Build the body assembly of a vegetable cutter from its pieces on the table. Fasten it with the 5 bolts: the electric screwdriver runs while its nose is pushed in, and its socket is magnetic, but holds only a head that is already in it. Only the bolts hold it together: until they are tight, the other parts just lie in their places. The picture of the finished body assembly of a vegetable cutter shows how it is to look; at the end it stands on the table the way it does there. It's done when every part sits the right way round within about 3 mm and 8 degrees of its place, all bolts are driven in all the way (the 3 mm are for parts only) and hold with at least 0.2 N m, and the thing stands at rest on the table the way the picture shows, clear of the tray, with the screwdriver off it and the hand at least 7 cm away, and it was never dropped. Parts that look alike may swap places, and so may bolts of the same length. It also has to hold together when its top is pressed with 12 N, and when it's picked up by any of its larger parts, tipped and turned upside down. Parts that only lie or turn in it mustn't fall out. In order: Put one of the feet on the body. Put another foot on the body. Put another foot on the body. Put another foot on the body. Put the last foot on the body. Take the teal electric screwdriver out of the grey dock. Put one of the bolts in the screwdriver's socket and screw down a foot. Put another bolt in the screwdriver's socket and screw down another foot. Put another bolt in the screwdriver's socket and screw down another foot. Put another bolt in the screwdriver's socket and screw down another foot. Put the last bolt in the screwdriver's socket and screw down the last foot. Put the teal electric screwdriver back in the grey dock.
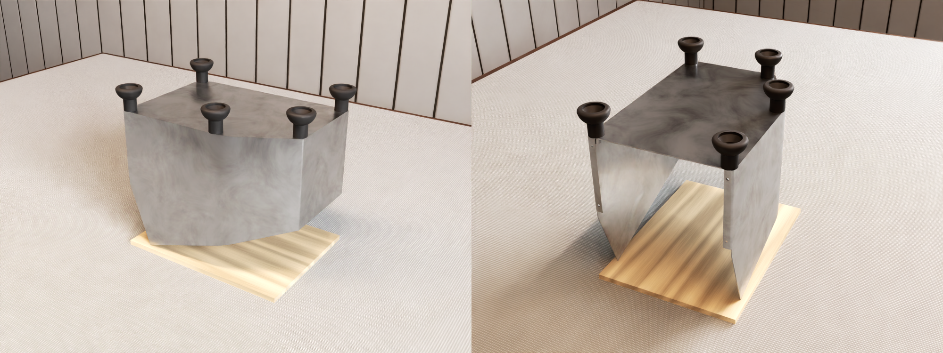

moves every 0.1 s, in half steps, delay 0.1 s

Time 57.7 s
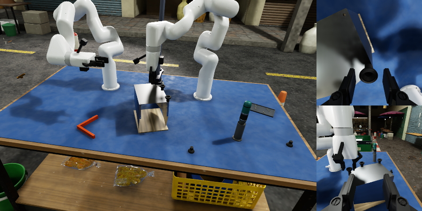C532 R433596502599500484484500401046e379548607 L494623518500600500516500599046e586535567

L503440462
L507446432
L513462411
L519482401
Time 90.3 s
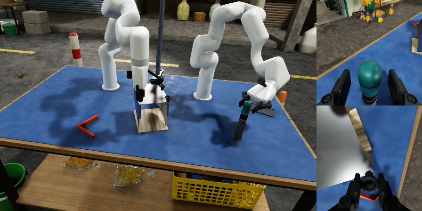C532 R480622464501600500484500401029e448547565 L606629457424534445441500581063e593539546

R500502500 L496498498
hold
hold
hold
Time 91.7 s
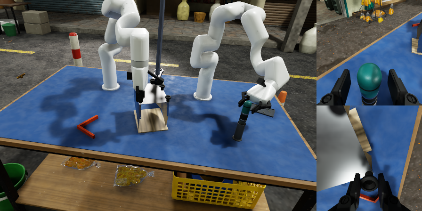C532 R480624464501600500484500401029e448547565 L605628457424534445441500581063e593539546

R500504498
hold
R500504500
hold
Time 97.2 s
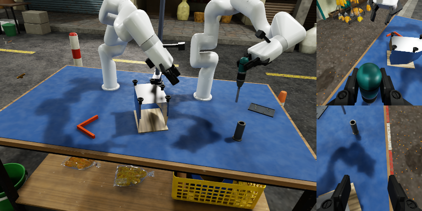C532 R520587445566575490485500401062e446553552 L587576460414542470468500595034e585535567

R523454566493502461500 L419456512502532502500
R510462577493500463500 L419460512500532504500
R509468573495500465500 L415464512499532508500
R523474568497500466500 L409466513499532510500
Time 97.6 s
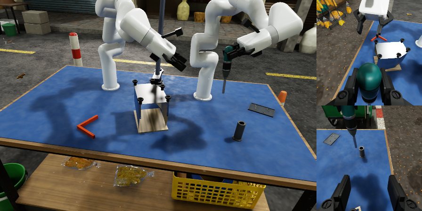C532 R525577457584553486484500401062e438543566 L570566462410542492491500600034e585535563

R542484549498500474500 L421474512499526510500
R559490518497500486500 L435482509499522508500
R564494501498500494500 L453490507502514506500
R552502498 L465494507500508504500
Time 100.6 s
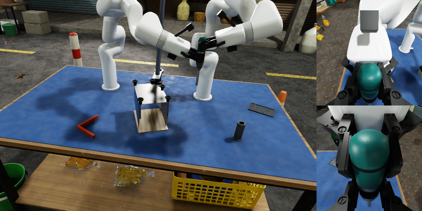C532 R544573466593534485484500401034e441543568 L544560466407534515516500599034e583535560

hold
hold
hold
hold
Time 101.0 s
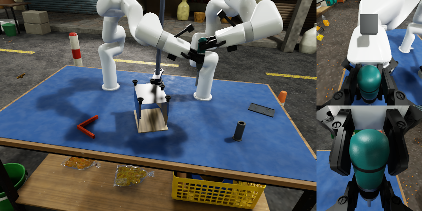C532 R545574466593535485484500401034e441543568 L544560466407534515516500599047e583535560

R500494500
hold
L512502499
L528500496500500500460
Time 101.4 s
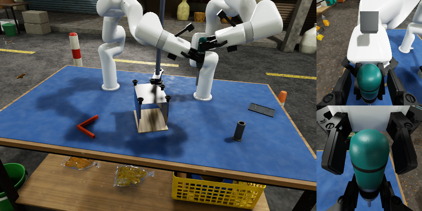C532 R545573466593534485484500401034e441543568 L544560466407534515516500599060e583535560

L549500492500500500460
L563500491500500500460
L578514500503498492460
L585530514503498482461
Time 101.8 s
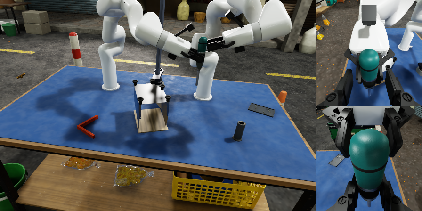C532 R545573466593534485484500401034e441543568 L554560465407535514515500599050e585536556

L584544526504498474500
L582552532506496472500
L584554536504496472500
L581558538504496472500
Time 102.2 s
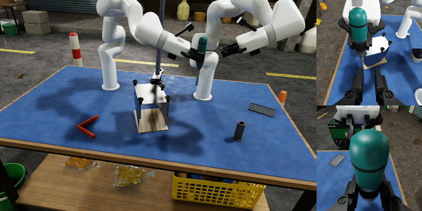C532 R545573466593534485484500401034e441543568 L572569470414549513512495599014e586536556

L577560540504496472500
L579560540502496472500
L581562540504496472500
L581560542504494474500
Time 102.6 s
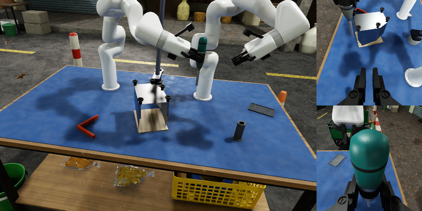C532 R545573466593534485484500401034e441543568 L590582478424564511507491599011e586535560

L575560540502494474500
L575564542502494474500
L573564542502494474500
L573562542502494474500
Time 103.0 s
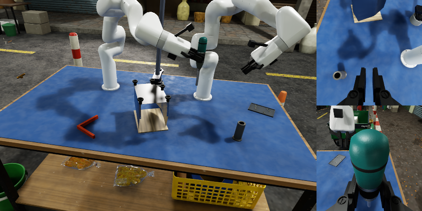C532 R545573466593534485484500401034e441543568 L608595487437577509500488599011e586535565

L575562542500494474500
L571560541500494474500
L569560543500494476500
L573562544500492476500
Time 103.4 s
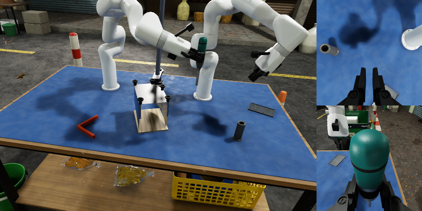C532 R545573466593534485484500401034e441543568 L623609497451587508493488599011e585535570

L569562543500492476500
L569564545500492474500
L571566547498492474500
L571564547498492476500
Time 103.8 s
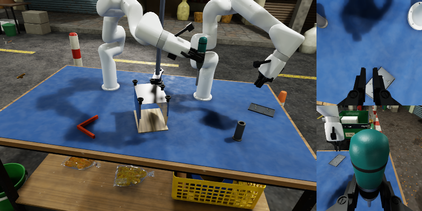C532 R545573466593534485484500401034e441543568 L639623507467594505485489598011e584536573

L573562548498492476500
L571564545498492476500
L569562545498492476500
L569564547498492476500
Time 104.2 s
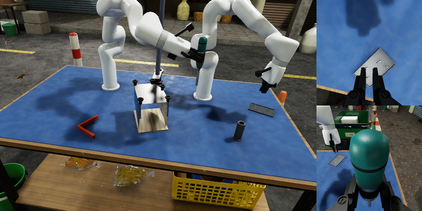C532 R545573466593534485484500401034e441543568 L655637517483598503479494597011e585536572

L561556539496494480500
L555554536497494484500
L546542528499496488500
L535534521499498492500
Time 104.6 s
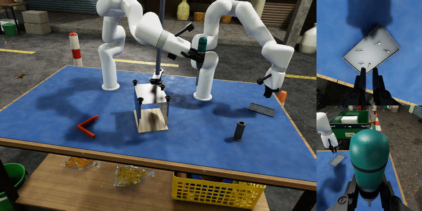C532 R545573466593534485484500401034e441543568 L669649526497600501473499596011e588536567

L523518512
hold
hold
L500500500
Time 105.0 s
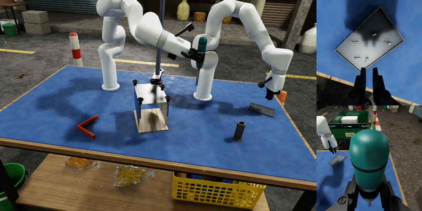C532 R545573466593534485484500401034e441543568 L674654529500600500473500596011e591536562

hold
hold
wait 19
L502502504500504500500
L505504514500512500500
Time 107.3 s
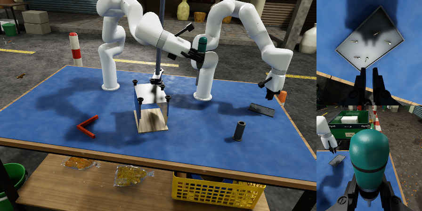C532 R545573466593534485484500401034e441543568 L674654529500600500473500596011e591536563

L506506525500522500500
L506508529500532500500
L506508529500536500500
L504508528500536500500
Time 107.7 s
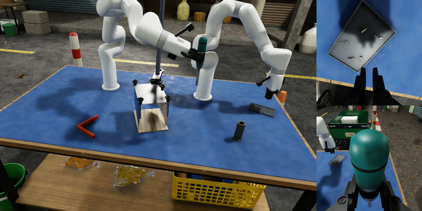C532 R545573466593534485484500401034e441543568 L675655534500600500492500600011e592536562

L502508522500532500500
L499506516500522500500
L499504510500514500500
L499504508500512500500
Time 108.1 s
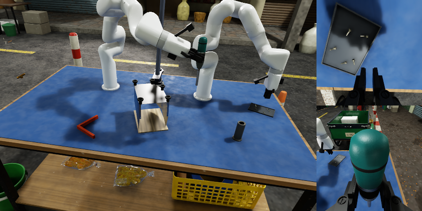C532 R545573466593534485484500401034e441543568 L675657539500600500513500599011e592536563

L499502508500512498500
L499500508500512498500e500500522
L494504506498520500500e507502545
L484512505500530500500e511506561
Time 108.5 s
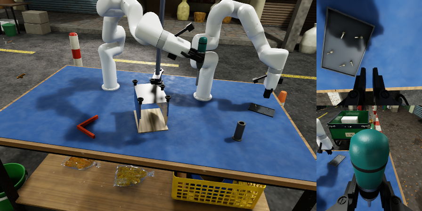C532 R545573466593534485484500401034e441543568 L675657540501600500523500597011e592536565

L480514500500534500500e513508567
L481508489500536500500e513512565
L481508487500538500500e513516563
L481506481500538498500e515520563
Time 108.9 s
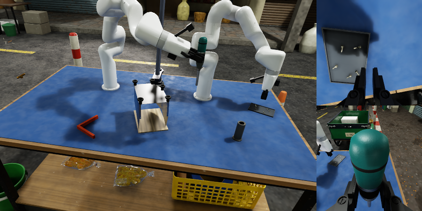C532 R545573466593534485484500401034e441543568 L671659539500600499548501588011e594538578

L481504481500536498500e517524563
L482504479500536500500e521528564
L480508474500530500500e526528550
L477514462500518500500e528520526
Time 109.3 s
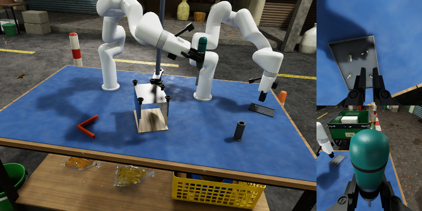C532 R545573466593534485484500401034e441543568 L667661535501600499570500571011e598543592

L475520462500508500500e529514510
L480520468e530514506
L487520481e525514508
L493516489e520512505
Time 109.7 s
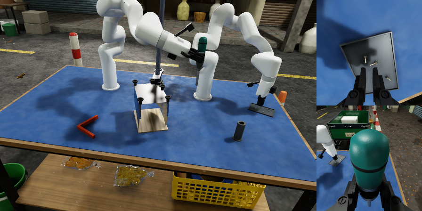C532 R545573466593534485484500401034e441543568 L662665528501600499574500567011e605547596

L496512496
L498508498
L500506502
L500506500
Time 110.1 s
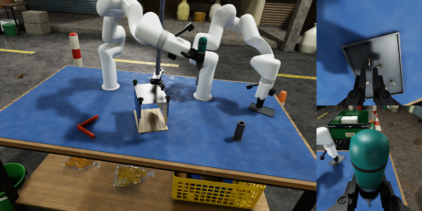C532 R545573466593534485484500401034e441543568 L661668527501600499574500567011e608548597

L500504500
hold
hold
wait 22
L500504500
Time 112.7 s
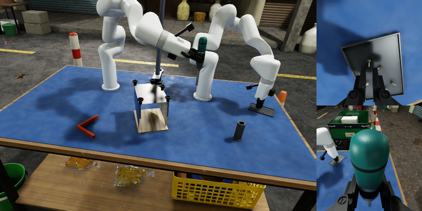C532 R545573466593534485484500401034e441543568 L661668527501600499574500567011e608548596

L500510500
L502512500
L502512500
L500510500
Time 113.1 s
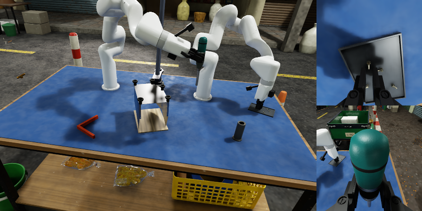C532 R545573466593534485484500401034e441543568 L662670527501600499574500567011e610548596

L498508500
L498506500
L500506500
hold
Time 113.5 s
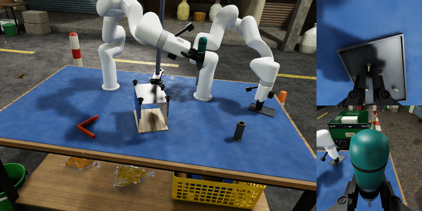C532 R545573466593534485484500401034e441543568 L662672527501600499574500567011e611549595

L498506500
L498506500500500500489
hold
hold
